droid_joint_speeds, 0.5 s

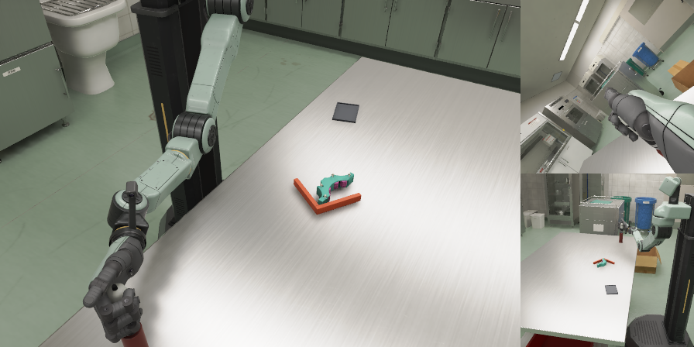R joints 81 49 53 70 -31 23, 373 -845 961, 96 -27 0, -27 -96 1, 0, tips 67 119 93, 29 64 98, 7 61 100, -16 64 103. Torso joints 428. Base. Camera 694 -1130 1542, -33 71 -63, 91 41 -1

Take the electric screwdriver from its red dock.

[0.00, 0.04, -0.07, 0.06, 0.02, -0.07, 1.00, 0.000, 0.000, 0.000, 0.000, -0.004, -0.006, 0.000, -0.006, -0.006, 0.001, -0.003, -0.004, 0.000, 0.000, 0.000, 0.000]
